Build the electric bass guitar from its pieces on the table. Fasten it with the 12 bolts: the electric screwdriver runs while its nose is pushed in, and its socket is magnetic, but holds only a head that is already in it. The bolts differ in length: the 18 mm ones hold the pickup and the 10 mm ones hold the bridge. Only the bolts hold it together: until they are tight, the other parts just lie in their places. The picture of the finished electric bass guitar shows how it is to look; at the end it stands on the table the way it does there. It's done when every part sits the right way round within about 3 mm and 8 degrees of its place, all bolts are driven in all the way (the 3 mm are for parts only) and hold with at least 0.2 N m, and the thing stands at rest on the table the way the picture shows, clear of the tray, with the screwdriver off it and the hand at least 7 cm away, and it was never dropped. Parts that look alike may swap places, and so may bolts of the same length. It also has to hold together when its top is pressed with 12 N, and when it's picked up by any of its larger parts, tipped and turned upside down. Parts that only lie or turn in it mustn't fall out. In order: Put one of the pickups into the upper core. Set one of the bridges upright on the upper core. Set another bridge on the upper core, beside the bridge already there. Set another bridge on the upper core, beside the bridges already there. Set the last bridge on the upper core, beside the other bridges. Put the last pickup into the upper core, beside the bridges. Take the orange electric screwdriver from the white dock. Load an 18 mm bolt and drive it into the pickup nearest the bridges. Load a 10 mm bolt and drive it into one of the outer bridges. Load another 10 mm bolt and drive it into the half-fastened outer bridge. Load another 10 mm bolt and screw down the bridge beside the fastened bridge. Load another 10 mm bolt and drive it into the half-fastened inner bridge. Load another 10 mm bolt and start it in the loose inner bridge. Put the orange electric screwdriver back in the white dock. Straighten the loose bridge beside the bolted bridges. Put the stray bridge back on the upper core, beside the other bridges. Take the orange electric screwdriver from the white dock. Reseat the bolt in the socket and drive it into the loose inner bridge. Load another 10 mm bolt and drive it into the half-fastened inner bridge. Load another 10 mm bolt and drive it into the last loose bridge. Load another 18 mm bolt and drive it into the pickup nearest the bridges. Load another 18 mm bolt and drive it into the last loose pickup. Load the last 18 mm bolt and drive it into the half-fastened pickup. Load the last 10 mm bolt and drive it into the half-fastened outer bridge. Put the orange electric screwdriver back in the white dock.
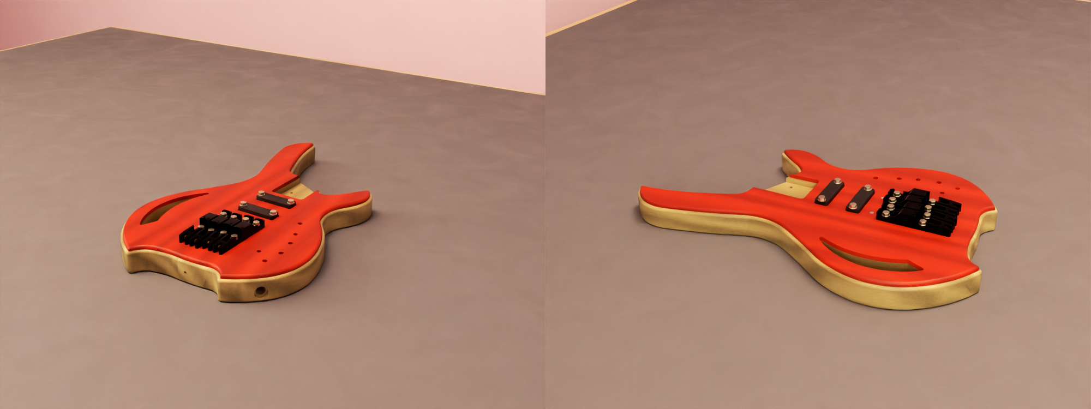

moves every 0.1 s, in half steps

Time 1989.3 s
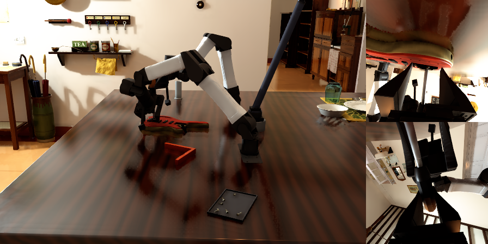C517 R467588653457496410590499457027 L470624645524564573404503529065

hold
hold
hold
hold
hold
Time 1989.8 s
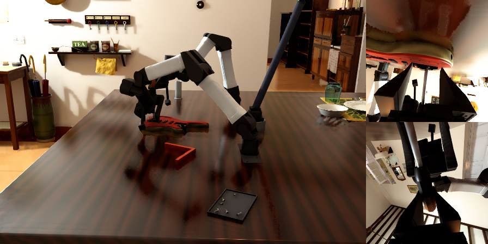C517 R467588653457496410590499457027 L470624645524564573404503529065

hold
hold
hold
hold
hold
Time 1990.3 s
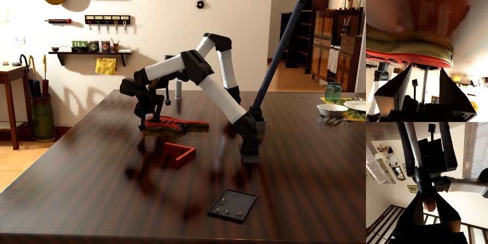C517 R467588653457496410590499457027 L470624645524564573404503529065

hold
hold
hold
hold
hold
